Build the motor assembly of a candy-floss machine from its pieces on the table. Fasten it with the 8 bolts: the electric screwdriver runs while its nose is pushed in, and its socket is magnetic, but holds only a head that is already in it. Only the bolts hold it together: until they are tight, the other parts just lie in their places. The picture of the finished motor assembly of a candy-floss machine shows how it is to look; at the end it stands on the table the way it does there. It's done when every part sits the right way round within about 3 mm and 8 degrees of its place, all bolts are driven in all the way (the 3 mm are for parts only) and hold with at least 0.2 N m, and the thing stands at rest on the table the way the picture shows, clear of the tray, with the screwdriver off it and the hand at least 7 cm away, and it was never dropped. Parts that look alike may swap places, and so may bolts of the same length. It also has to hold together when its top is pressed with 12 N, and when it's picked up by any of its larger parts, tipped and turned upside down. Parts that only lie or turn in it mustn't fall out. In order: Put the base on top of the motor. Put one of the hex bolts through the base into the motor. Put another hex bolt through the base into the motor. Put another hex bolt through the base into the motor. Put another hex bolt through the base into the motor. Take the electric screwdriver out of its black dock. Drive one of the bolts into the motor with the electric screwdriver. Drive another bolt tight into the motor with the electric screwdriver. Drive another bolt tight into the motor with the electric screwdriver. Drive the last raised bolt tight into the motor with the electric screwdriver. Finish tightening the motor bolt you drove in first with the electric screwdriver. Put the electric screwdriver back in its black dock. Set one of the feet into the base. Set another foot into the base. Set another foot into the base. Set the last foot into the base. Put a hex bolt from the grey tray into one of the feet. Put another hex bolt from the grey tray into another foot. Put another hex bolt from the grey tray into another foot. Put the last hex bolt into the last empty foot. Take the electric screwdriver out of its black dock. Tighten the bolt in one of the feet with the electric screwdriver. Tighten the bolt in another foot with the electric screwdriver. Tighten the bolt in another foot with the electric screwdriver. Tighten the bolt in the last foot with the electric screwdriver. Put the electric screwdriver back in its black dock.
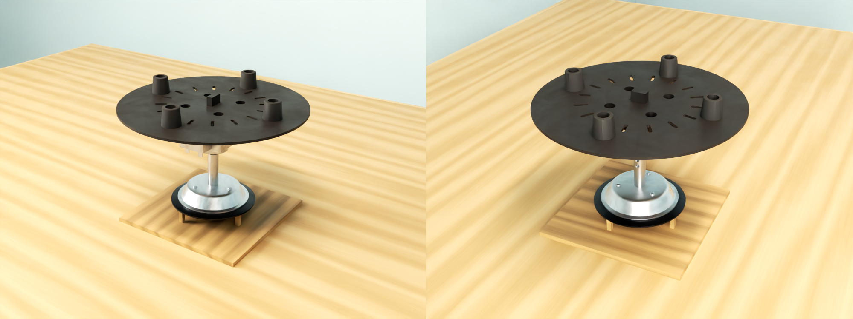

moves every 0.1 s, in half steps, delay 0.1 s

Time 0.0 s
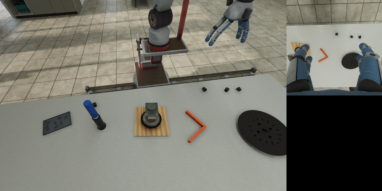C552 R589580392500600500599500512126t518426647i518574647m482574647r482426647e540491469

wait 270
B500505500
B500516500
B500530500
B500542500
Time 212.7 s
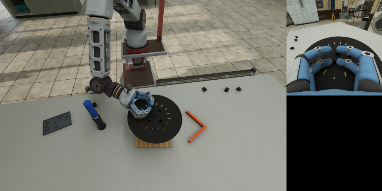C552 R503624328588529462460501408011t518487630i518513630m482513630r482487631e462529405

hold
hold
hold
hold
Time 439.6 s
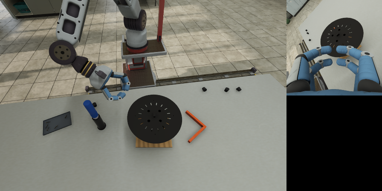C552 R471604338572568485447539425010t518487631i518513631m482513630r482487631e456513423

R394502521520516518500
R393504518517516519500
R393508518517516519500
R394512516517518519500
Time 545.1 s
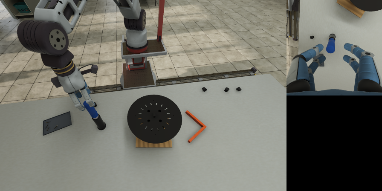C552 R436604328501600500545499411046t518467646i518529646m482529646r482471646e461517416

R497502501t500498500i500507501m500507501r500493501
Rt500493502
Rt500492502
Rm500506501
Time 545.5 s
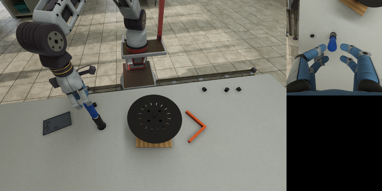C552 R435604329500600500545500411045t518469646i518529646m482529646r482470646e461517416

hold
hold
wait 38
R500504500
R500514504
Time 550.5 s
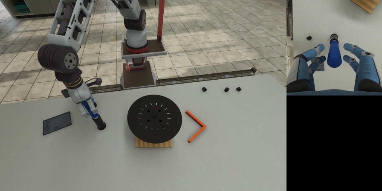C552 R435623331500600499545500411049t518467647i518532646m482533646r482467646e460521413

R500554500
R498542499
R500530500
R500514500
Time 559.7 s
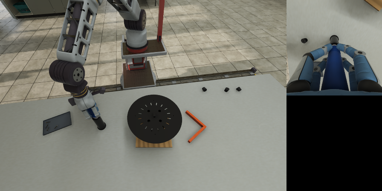C552 R435632331500600499545500411009t519488646i518513646m482506645r482494646e459523411

R500440500i501473486m501480489r501523487
R500434500i501473485m501480489r501523487
R500428500i501473485m501480489r501523487
R500428500503498499500i501473485m501480489r501523487
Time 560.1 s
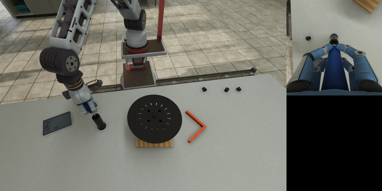C552 R434618330500600499545499411009t519488646i518513646m482506645r482495646e461519415

R504428500501496498500i501473485m501480489r501523487
R513428501501494498500i501473485m501480489r501523487
R538430498500490500500i501473485m501480489r501523487
R564438492500486500500i501473485m501480489r501522487
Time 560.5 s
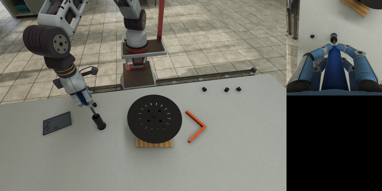C552 R437603330500600500548500413009t519488646i518513646m482506645r482495646e463515419

R585448492501486498500i501473485m501480489r501522487
R593460493501488498500i501473485m501480489r501522487
R598472493500488500500i501473485m501480489r501522487
R599478491500488500500i501473485m501480489r501522487
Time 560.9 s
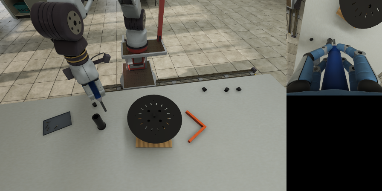C552 R455593329501600500557500418009t519488646i518513646m482506645r482495646e472511421

R601482492501490498500i501473485m501480489r501522487
R602486493501490498500i501473485m501480489r501522487
R602494493501488498500i501473485m501480489r501522487
R599502491501488498500i501473485m501480489r501522487
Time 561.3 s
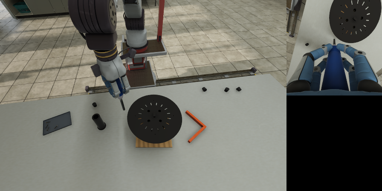C552 R477590327501600500564500423009t519489646i518513646m482506645r482495646e481511420

R585506495498488499500i501473485m501480489r501522487
R570506498498488499500i501473485m501480489r501522487
R547508499501488498500i501473485m501480489r501522487
R528512500501490498500i501473485m501480489r501522487
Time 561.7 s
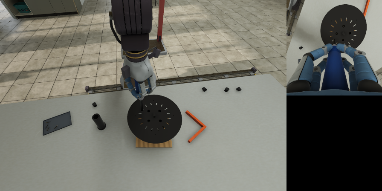C552 R495591327501600500570499429009t519489646i518513646m482506645r482495646e488512419

R512506500500494500500i501472485m502480489r501522487
Ri501472485m502480489r502522487
Ri501472485m502480489r502522487
Ri502472485m502480489r502522487
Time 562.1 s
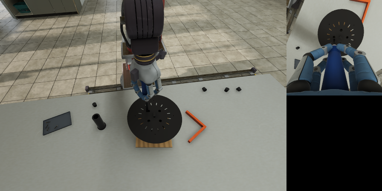C552 R497593326501600501573500432009t519489646i518513646m482506645r482495646e489512419

Ri502473485m502480489r502522487
Ri502473485m502480489r502522487
Ri502472485m502480489r502522487
Ri502472485m502480489r502522487
Ri502472485m502480490r502522488
Ri502472485m502480490r502522488
Ri502472485m502480490r502522488
Ri502472485m502480489r502522487
Ri502472485m502480489r502522487
Ri502472485m502480489r502522487
Ri502472485m502480489r502522487
Ri502472485m502480489r502522487
Ri502472485m502480490r502522488
Ri502472485m502480490r502522488
Ri502472485m502480490r502522488
Ri502472485m502480489r502522487
Rt498518491i502472485m502480489r502522487
Ri502472485m502481489r502522487
Ri502472485m502481489r502522487
Ri502472485m502480490r502522488
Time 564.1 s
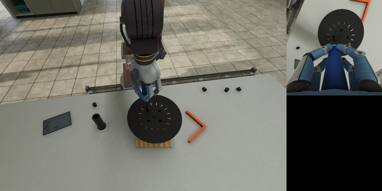C552 R497593326501600501573500432009t519488646i518513646m482506645r482494646e489512419

Ri502472485m502480490r502522488
Ri502472485m502480490r502522488
Ri502472485m502480489r502522488
Ri502472485m502480489r502522488
Ri502472485m502480489r502522488
Ri502472485m502480489r502522488
Ri502472485m502480489r502522488
Ri502472485m502480489r502522488
Ri502472485m502480489r502522488
Ri502472485m502480489r502522488
Ri502472485m502480489r502522488
Ri502472485m502480489r502522488
Ri502472485m502480489r502522488
Ri502472485m502480489r502522488
Ri502472484m502480489r502522487
Ri502472484m502480489r502522487
Ri502472485m502480490r502522488
Ri502472484m502480489r502522488
Ri502472484m502480489r502522488
Ri502472484m502480489r502522488
Ri502472484m502480489r502522488
Ri502472484m502480489r502522488
Ri502472484m502480489r502522488
Ri502472484m502480489r502522488
Ri502472484m502480489r502522488
Ri502472484m502480489r502522488
Ri502472484m502480489r502522488
Ri502472484m502480489r502522488
Ri502472484m502480489r502522488
Ri502472484m502480489r502522488
Ri502472484m502480489r502522488
Ri502472484m502480489r502522488
Ri502472484m502480489r502522488
Ri502472484m502480489r502522488
Ri502472484m502480489r502522488
Ri502472484m502480489r502522488
Ri502472484m503480489r502522488
Ri502472484m503480489r503522488
Ri502472484m503480489r503521488
Ri502472484m503480489r503521488
Ri502472484m503480489r503521488
Ri502472484m503480489r503522488
Ri502472484m503480489r503521488
Ri502472484m503480489r503521488
Ri502472484m503480489r503521488
Ri502472484m503480489r503521488
Ri502472484m503480489r503521488
Ri502472484m503480489r503521488
Ri502472484m503480489r503521488
Ri502472484m503480489r503521488
Ri502472484m503480489r503521488
Ri503472484m503480489r503521488
Ri503472484m503480489r503521488
Ri503472484m503480489r503521488
Ri503472484m503480489r503521488
Ri503472484m503480489r503521488
Ri503472484m503480489r503521488
Ri503472484m503480489r503521488
Ri503472484m503480489r503521488
Ri503472484m503480489r503521488
R500482500i503472484m503480489r503521488
R500464500i503472484m503480489r503521488
R503444502i503472484m503480489r503521488
R510436503i503472484m503480489r503521488
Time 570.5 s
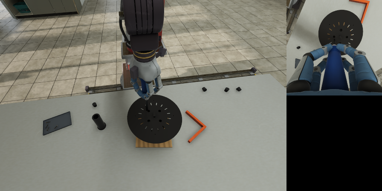C552 R497588326501600501573500432009t519488646i518513646m482506645r482494646e489512420

R531456506497500501500i503472484m503480489r503521488
R555492508i503472484m503480489r503521488
R560526508499500502500i503472484m503480489r503521488
R546548508499500502500i503472484m503480489r503521488
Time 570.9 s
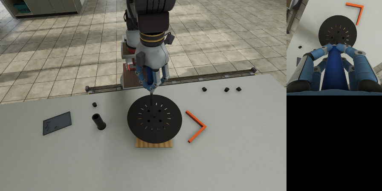C552 R506582328501600499573499432009t519488646i518513646m482506645r482494646e493511422

R532550504499500502500i503472484m503481489r503521489
R521540503499500502500i503472484m503481489r503521489
R511532501i503472484m503481490r503521489
R503526502i503472484m503481490r503521489
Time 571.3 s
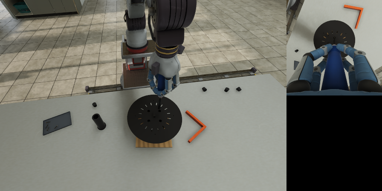C552 R512592329499600499573500432009t519488646i518513646m482506645r482494646e495512421

R500514500i503472484m503481490r503521489
Ri503472484m503481489r503521488
Ri503472484m503481489r503521488
Ri503472484m503481490r503521489
Ri503472484m503481490r503521489
Ri503472484m503481490r503521489
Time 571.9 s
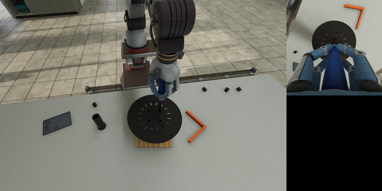C552 R512595329499600499573500432009t519488646i518513646m482506645r482494646e495512420

Ri503472484m503481490r503521489
Ri503472484m503481490r503521489
Ri503472484m503481490r503521489
Ri503472484m503481490r503521489
Ri503472484m503481490r503521489
Ri503472484m503481490r503521489
Ri503472484m503481490r503521489
Ri503472484m503481490r503521489
Ri503472484m503481490r503521489
Ri503472484m503481490r503521489
Ri503472484m503481490r503521489
Ri503472484m503481490r503521489
Ri503472484m503481490r503521489
Ri503472484m503481490r503521489
Ri503472484m503481490r503521489
Ri503472484m503481490r503521489
Ri503472484m503481490r503521489
Ri503472484m503481490r503521489
Ri503472484m503481490r503521489
Ri503472484m503481490r503521489
Ri503472484m503481490r503521489
Ri503472484m503481490r503521489
Ri503472484m503481490r503521489
Ri503472484m503481490r503521489
Ri503472484m503481490r503521489
Ri503472484m503481490r503521489
Ri503472484m503481490r503521489
Ri503472484m503481490r503521489
Ri503472484m503481490r503521489
Ri503472484m503481490r503521489
Ri503472484m503481490r503521489
Ri503472484m503481490r503521489
Ri503472484m503481490r503521489
Ri503472484m503481490r503521489
Ri503472484m503481490r503521489
Ri503472484m503481490r503521489
Ri503472484m503481490r503521489
Ri503472484m503481490r503521489
Ri503472484m503481490r503521489
Ri503472484m503481490r503521489
Ri503472484m503481490r503521489
Ri503472484m503481490r503521489
R501500503497500501500i503472484m503481490r503521489
R500502504i503472484m503481490r503521489
Ri503472484m503481490r503521489
R499502502i503472484m503481490r503521489
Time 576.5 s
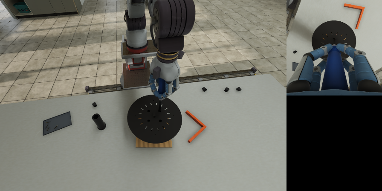C552 R512595329499600498573499432009t519488646i518513646m482506645r482494646e495511421

R499504502i503472484m503481490r503521489
R499504502i503472484m503481490r503521489
R500504500i503472484m503481490r503521489
R500498500i503472484m503481490r504521489
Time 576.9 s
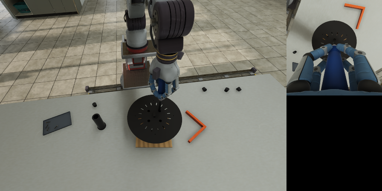C552 R512596330499600498573499432009t519488646i518513645m482506645r482494646e495511421

Ri503472484m504481490r504521489
Ri503472484m504481490r504521489
Ri503472484m504481490r504521489
Ri503472484m504481490r504521489
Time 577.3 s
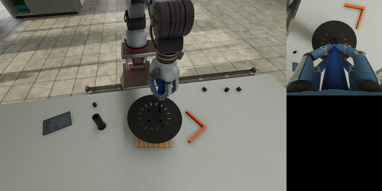C552 R512596330499600498573499432009t519488646i518513645m482506645r482494646e495511421

Ri503472484m504481490r504521489
Ri503472484m504481490r504521489
Ri503472484m504481490r504521489
Ri503472484m504481490r504521489
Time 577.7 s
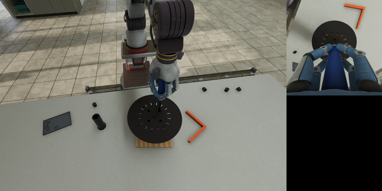C552 R512596330499600498573499432009t519488646i518513645m482506645r482494646e495511421

Ri503472484m504481490r504521489
Ri503472484m504481490r504521489
R500500500i503472484m504481490r504521489
Ri503472484m504481490r504521489
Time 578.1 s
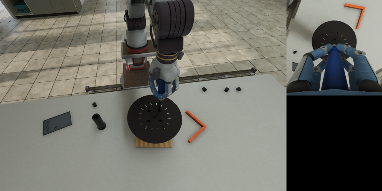C552 R512596330499600498573499432009t519488646i518513645m482506645r482494646e495511421

R502502501i503472484m504481490r504521489
Ri503472484m504481490r504521489
R499500502i503472484m504481490r504521489
Ri503472484m504481490r504521489
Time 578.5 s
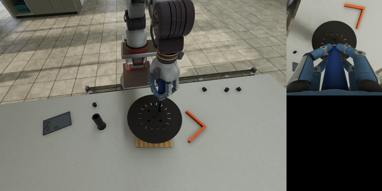C552 R512596330499600498573499432009t519488646i518513645m482506645r482494646e495511422

R497500501i503472484m504481490r504521489
R497500498i503472484m504481490r504521489
R497500496i503472484m504481490r504521489
R502500497i503472484m504481490r504521489
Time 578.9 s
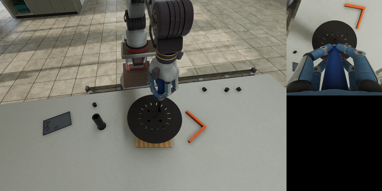C552 R512596329499600498573499432009t519488646i518513645m482506645r482494646e495511421

R504500497i503472484m504481490r504521489
Ri503472484m504481490r504521489
R502500501i503472484m504481490r504521489
R501500503i503472483m504481490r504521488
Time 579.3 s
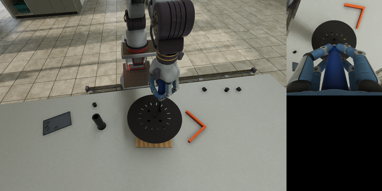C552 R512596329499600498573499432009t519488646i518513645m482506645r482494646e495511421

Ri503472484m504481490r504521489
Ri504472484m504481490r504521489
Ri504472484m504481490r504521489
R500498500i504472484m504481490r504521489
R500500500i504472484m504481490r504521489
Ri504472484m504481490r504521489
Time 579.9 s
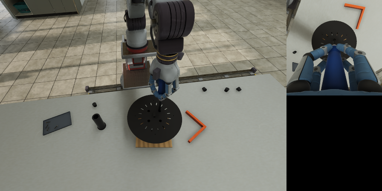C552 R512596329499600498573499432009t519488646i518513645m482506645r482494646e495511421

Ri504472484m504481490r504521489
Ri504472484m504481490r504521489
Ri504472484m504481490r504521489
Ri504472484m504481490r504521489
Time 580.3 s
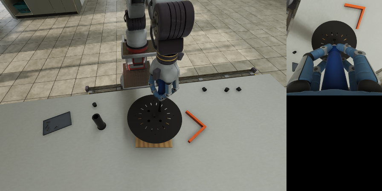C552 R512597329499600498573499432009t519488646i518513645m482506645r482494646e495511421

Ri504472484m504481490r504521489
Ri504472484m504482490r504521489
Rt498518490i504472484m504482490r504521489
Ri504472484m504481490r504521489
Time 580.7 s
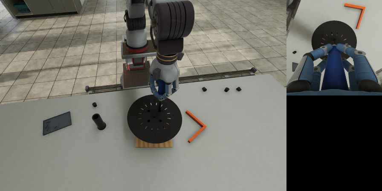C552 R512597329499600498573499432009t519488646i518513645m482506645r482494646e495511421

R500502500i504472484m504481490r504521489
R500506500i504472484m504481490r504521489
R500510500i504472484m504481490r504521489
R500510500i504472484m504482490r504521489
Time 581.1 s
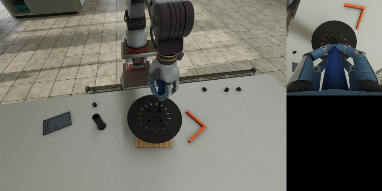C552 R512597329499600498573499432009t519488645i518513645m482506645r482494646e495511421

Ri504472484m504482490r504521489
R500504500i504472484m504481490r504521489
R498506499i504472484m504482490r504521489
R497508501i504472484m504482490r504521489
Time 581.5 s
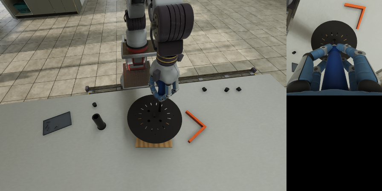C552 R512598329499600498573499432009t519488645i518513645m482506645r482494646e495512421

Ri504472484m504482490r504521489
R500506500i504472484m504482490r504521489
R500508500i504472484m504482490r504521489
Ri504472484m504482490r504521489
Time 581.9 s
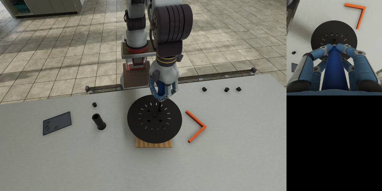C552 R512598329499600498573499432009t519488645i518513645m482506645r482494646e495512421

Rt498518491i504472484m504482491r504521489
R500508500i504472484m504482490r504521489
Ri504472484m504482490r504521489
R500508500i504472484m504482490r504521489
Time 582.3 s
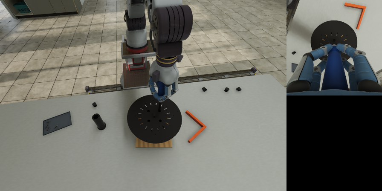C552 R512599329499600498573499432009t519489645i518513645m482506645r482494646e495512421

Ri504472484m504482490r504521489
Ri504472484m504482490r504521489
R498508499i504472484m504482490r504521488
Ri504472484m504482491r504521489
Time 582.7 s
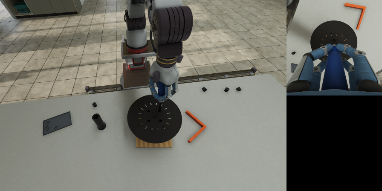C552 R512599329499600498573499432008t519489645i518513645m482506645r482494646e495512420

Ri504472484m504482491r504521489
R499508502i504472484m504482490r504521489
Ri504472484m504482490r504521489
R498508499i504472484m504482490r504521489
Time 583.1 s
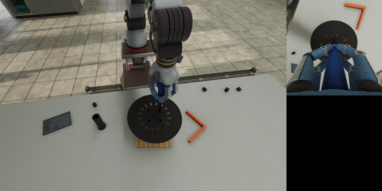C552 R512599330499600498573499432008t519489645i518513645m482506645r482494646e495512420

R498508499i504472484m504482490r504521489
Ri504472484m504482490r504521488
R500508500i504472484m504482490r504521488
Ri504472484m504482490r504521489
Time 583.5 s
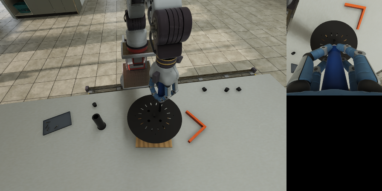C552 R512600329499600498573499432008t519489645i518513645m482506645r482494646e495512420

Ri504472484m504482490r504521489
R498508499i504472484m504482490r504521489
Ri504472484m504482490r504521489
Ri504472484m504482491r504521489
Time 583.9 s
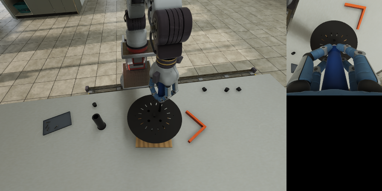C552 R512600329499600498573499432008t519489645i518513645m482506645r482494646e495512420

R499508502i504472484m504482491r504521489
Ri504472484m504482490r504521488
Ri504472484m504482490r504521489
Ri504472484m504482490r504521489
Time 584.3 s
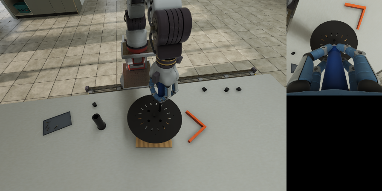C552 R512600329499600498573499432008t519489645i518513645m482506645r482494646e495512420

Ri504472484m504482490r504521489
Ri504472484m504482490r504521489
Ri504472484m504482490r504521488
Ri504472484m504482490r504521488
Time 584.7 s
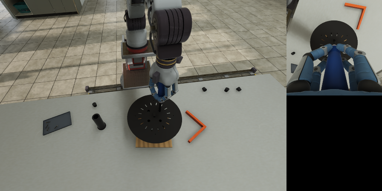C552 R512600330499600498573499432008t519489645i518513645m482506645r482494646e495512420

Ri504472484m504482490r504521489
Ri504472484m504482490r504521489
Ri504472484m504482490r504521489
Ri504472484m504482490r504521489
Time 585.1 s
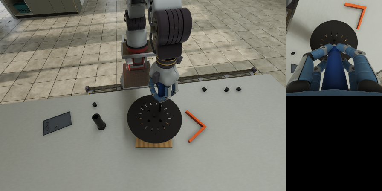C552 R512600330499600498573499432008t519489645i518513645m482506645r482494646e495512420

R498506499i504472484m504482491r504521489
Ri504472484m504482491r504521489
Ri504472484m504482490r504521488
Ri504472484m504482490r504521488
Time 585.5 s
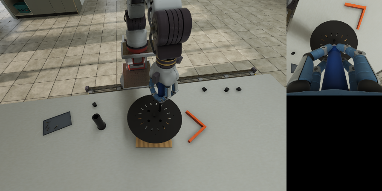C552 R512600329499600498573499432008t519489645i518513645m482506645r482494646e495512420

Ri504472484m504482490r504521489
Ri504472484m504482490r504521489
Ri504472484m504482490r504521489
Ri504472484m504482491r504521489
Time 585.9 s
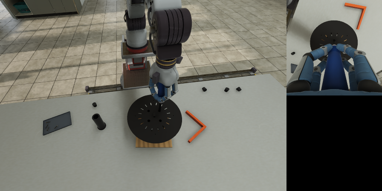C552 R512600329499600498573499432008t519489645i518513645m482506645r482494646e495512420

Ri504472484m504482491r504521489
Ri504472484m504482490r504521488
Ri504472484m504482490r504521488
Ri504472484m504482490r504521488
